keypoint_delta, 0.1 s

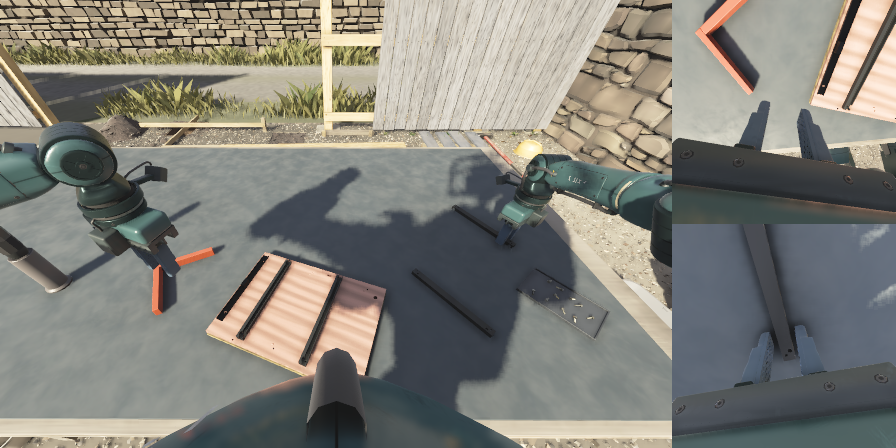R 456 488 472, 0 100 -1, 85 0 52, 27. L -303 351 273, 0 100 0, 94 0 -35, 34. Base. Head 0 43. Camera 502, 0 68 73, 100 0 0

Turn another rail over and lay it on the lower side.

R500500500523499514478499486 B500500500 E499500
